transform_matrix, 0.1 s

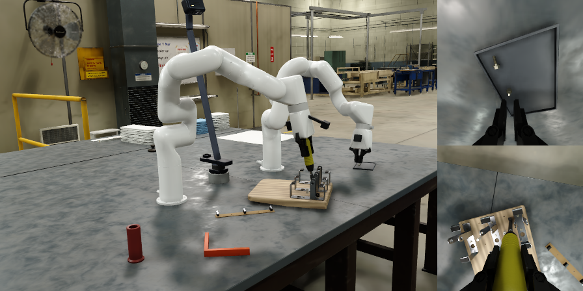R 498 -4 217, 18 9 -98, 19 -98 -6, 33. L 382 639 45, 1 -26 -97, 100 2 0, 11. Camera 1361 -1286 538, -71 68 -19, 69 72 -4
right matrix: 0.966 0.189 0.177 0.498 0.175 -0.980 0.090 -0.004 0.191 -0.056 -0.980 0.217; gripper: 0.033
left matrix: -0.023 1.000 0.007 0.382 0.966 0.024 -0.259 0.639 -0.259 0.001 -0.966 0.045; gripper: 0.011

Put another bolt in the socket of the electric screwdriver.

right matrix: 0.966 0.189 0.178 0.498 0.175 -0.980 0.090 -0.004 0.191 -0.056 -0.980 0.216; gripper: 0.000
left matrix: -0.024 1.000 0.008 0.382 0.966 0.025 -0.258 0.640 -0.258 0.002 -0.966 0.037
